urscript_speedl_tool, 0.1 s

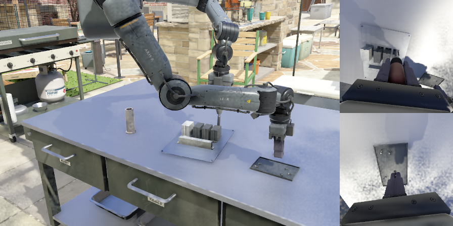R 364 542 989, 6 100 -2, 49 -1 87, 2. L 196 442 1261, -2 100 -4, 90 0 -43, 34. Base. Camera 601, -1 36 93, 100 3 0

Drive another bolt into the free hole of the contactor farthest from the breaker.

speedl(in_tool([0.049, -0.012, -0.022, -0.29, -0.21, -1.16]), a=5) # right
rq_move(255) # right
speedl(in_tool([0.000, 0.000, 0.000, 0.00, 0.00, 0.00]), a=5) # left
rq_move(228) # left
set_base([0.000, 0.000, 0.00])
